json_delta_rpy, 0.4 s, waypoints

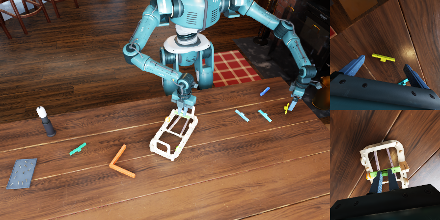R 499 -218 104, 0 0 -100, 69 73 0, 17. L 545 417 70, 0 0 -100, 75 -66 0, 110. Base. Camera 1345 -575 1074, -66 21 -72, 27 96 2

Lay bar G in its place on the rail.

{"right": {"position": {"x": -2.5, "y": 0.6, "z": -39.0}, "rotation": {"roll": 0.0, "pitch": -0.1, "yaw": 0.0}, "grip": 0.00}, "left": {"position": {"x": 0.1, "y": 0.0, "z": 0.0}}, "base": {"forward": 0.0, "left": -0.1, "turn_left": 0.0}}
